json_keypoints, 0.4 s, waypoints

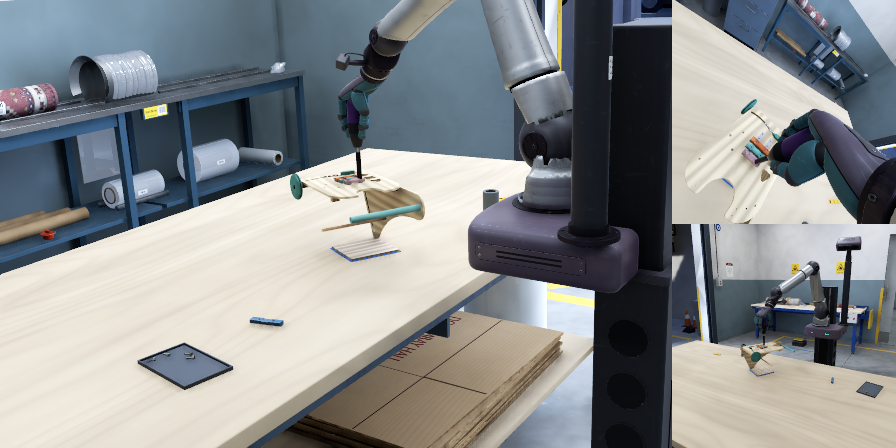R 599 -172 282, 0 -2 -100, 96 -29 1, 26, tips 16 25 124, 20 66 125, 4 65 125, -12 61 122, -28 62 109. Base. Camera -511 1321 622, 60 -75 -28, -79 -61 -6
{"arm": {"points": [598.9, -169.8, 401.6, 577.4, -165.4, 281.4, 621.2, -178.6, 281.8], "thumb": [16.2, 24.8, 124.2], "index": [19.8, 66.0, 125.3], "middle": [3.8, 65.2, 124.8], "ring": [-12.5, 60.8, 121.9], "little": [-27.5, 62.4, 109.3]}, "base": [0.0, 0.0, 0.000]}

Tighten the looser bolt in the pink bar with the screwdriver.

{"arm": {"points": [597.8, -169.8, 405.8, 583.9, -167.9, 285.7, 613.7, -175.7, 286.0], "thumb": [19.5, 59.8, 111.2], "index": [19.4, 46.1, 118.5], "middle": [4.8, 54.5, 120.1], "ring": [-12.5, 60.8, 122.0], "little": [-27.5, 62.3, 109.3]}, "base": [0.0, 0.1, 0.000]}
